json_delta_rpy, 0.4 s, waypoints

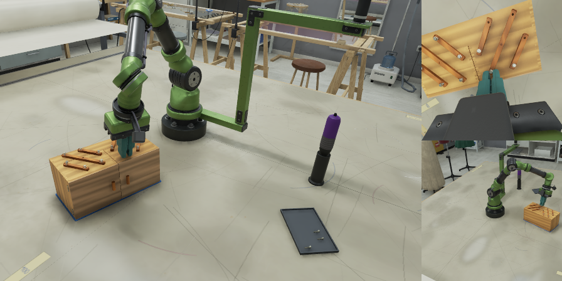R 387 86 899, -10 -26 -96, -93 36 0, 6. Camera 879 607 1348, -75 -42 -51, -52 85 6

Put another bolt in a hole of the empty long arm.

{"arm": {"position": {"x": -1.1, "y": 1.5, "z": 0.0}, "grip": 0.00}}
